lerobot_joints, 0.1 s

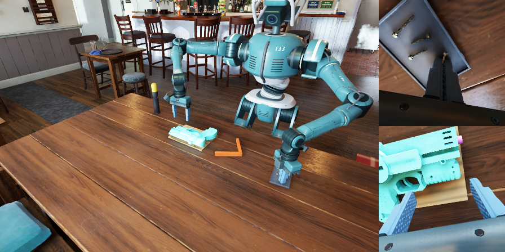R joints 101 59 -119 102 -87 67 40, 451 -309 871, 2 5 -100, 1 -100 -5, 77. L joints 65 43 -83 78 -106 76 -4, 514 270 775, 0 0 -100, 64 77 0, 2. Torso joints 387. Base. Camera 1279 373 1443, -69 -52 -51, -59 80 -3
{"right_j1.pos": 100.6, "right_j2.pos": 59.5, "right_j3.pos": -118.9, "right_j4.pos": 101.7, "right_j5.pos": -87.1, "right_j6.pos": 66.9, "right_j7.pos": 39.5, "right_grip.pos": 70, "left_j1.pos": 64.7, "left_j2.pos": 42.7, "left_j3.pos": -83.0, "left_j4.pos": 77.8, "left_j5.pos": -106.1, "left_j6.pos": 76.3, "left_j7.pos": -4.0, "left_grip.pos": 2, "t1.pos": 386.6, "forward.pos": 0.0, "left.pos": 0.0, "turn_left.pos": 0.0}

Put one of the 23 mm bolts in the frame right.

{"right_j1.pos": 100.6, "right_j2.pos": 59.4, "right_j3.pos": -118.9, "right_j4.pos": 101.7, "right_j5.pos": -87.1, "right_j6.pos": 66.9, "right_j7.pos": 39.5, "right_grip.pos": 34, "left_j1.pos": 64.7, "left_j2.pos": 42.6, "left_j3.pos": -83.0, "left_j4.pos": 77.8, "left_j5.pos": -106.1, "left_j6.pos": 76.2, "left_j7.pos": -4.1, "left_grip.pos": 0, "t1.pos": 386.6, "forward.pos": 0.0, "left.pos": -0.1, "turn_left.pos": 0.0}
